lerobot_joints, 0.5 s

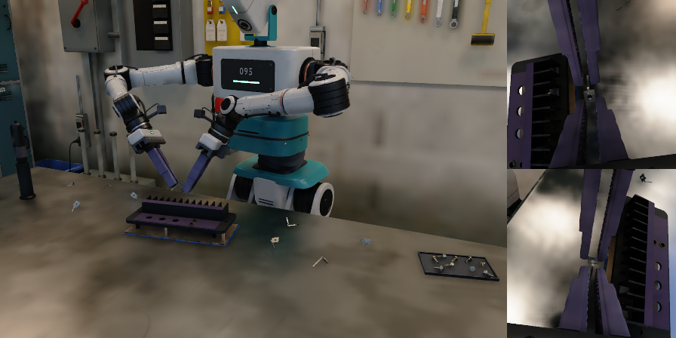R joints 83 49 -95 107 -70 53 -70, 423 -61 92, -5 61 -79, 89 38 24, 8. L joints 89 28 -104 126 -129 63 39, 407 -18 80, 38 -36 -85, -89 -40 -23, 13. Torso joints 307. Base. Camera 1260 807 495, -78 -55 -29, -57 82 0
{"right_j1.pos": 83.4, "right_j2.pos": 49.0, "right_j3.pos": -95.4, "right_j4.pos": 107.1, "right_j5.pos": -70.2, "right_j6.pos": 52.8, "right_j7.pos": -69.8, "right_grip.pos": 6, "left_j1.pos": 88.6, "left_j2.pos": 28.0, "left_j3.pos": -103.6, "left_j4.pos": 125.6, "left_j5.pos": -128.5, "left_j6.pos": 62.9, "left_j7.pos": 39.0, "left_grip.pos": 10, "t1.pos": 306.6, "forward.pos": 0.0, "left.pos": 0.0, "turn_left.pos": 0.0}

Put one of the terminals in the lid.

{"right_j1.pos": 86.8, "right_j2.pos": 52.6, "right_j3.pos": -95.1, "right_j4.pos": 108.3, "right_j5.pos": -71.3, "right_j6.pos": 59.0, "right_j7.pos": -60.6, "right_grip.pos": 31, "left_j1.pos": 87.0, "left_j2.pos": 28.1, "left_j3.pos": -103.6, "left_j4.pos": 124.6, "left_j5.pos": -128.3, "left_j6.pos": 63.7, "left_j7.pos": 41.7, "left_grip.pos": 0, "t1.pos": 320.8, "forward.pos": -0.2, "left.pos": 0.0, "turn_left.pos": 0.0}
